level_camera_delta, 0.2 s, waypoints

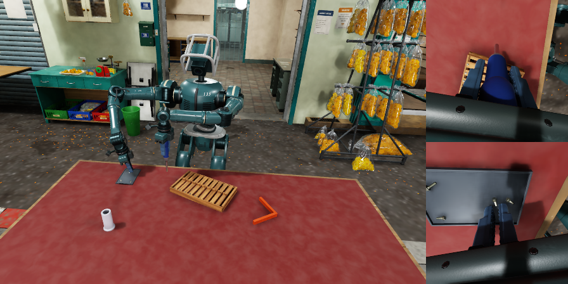R -451 838 1220, 23 97 5, -20 0 98, 8. L -229 667 1149, -1 100 1, 37 0 93, 36. Base. Camera 1625, 1 47 88, 100 -3 0

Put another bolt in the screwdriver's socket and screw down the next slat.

R499504500500500500501 L500500500500500500464
